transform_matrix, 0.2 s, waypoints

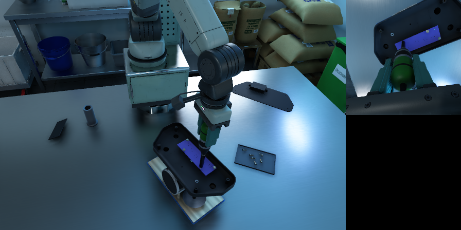R 489 70 1033, 1 -2 -100, -98 -19 0, 36. Camera 883 -114 1517, -70 16 -69, 20 98 2
matrix: 0.191 -0.982 0.008 0.489 -0.981 -0.191 -0.016 0.070 0.017 -0.005 -1.000 1.033; gripper: 0.036

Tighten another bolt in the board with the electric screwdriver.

matrix: 0.191 -0.982 0.004 0.489 -0.981 -0.191 -0.019 0.069 0.019 0.000 -1.000 1.033; gripper: 0.026
